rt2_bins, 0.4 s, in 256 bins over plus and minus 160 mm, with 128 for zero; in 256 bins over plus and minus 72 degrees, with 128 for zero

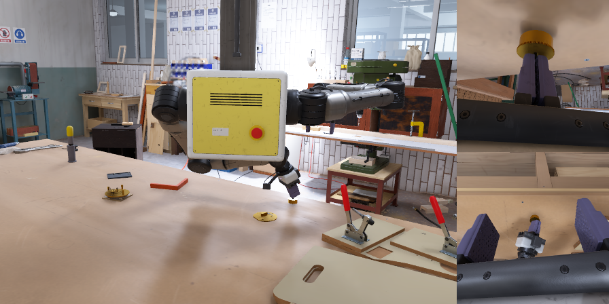R 490 -331 267, -8 3 -100, -34 -94 0, 93. L 268 -216 46, 14 -40 -90, 93 36 -1, 2. Base. Camera -1278 -87 557, 97 9 -22, 9 -100 1

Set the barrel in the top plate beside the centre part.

0 128 128 128 128 128 128 3 130 134 153 128 128 128 255 128 128 128
